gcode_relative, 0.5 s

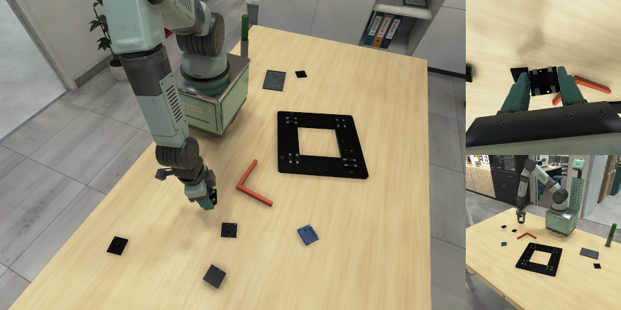R 177 -371 93, 19 10 -98, -48 88 0, 46. Camera 394 -654 743, -26 55 -79, 91 42 -1

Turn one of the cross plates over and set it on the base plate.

G91 G1 X67.4 Y88.4 Z6.2 A-4.1 B8.6 C-18.9 S36.2
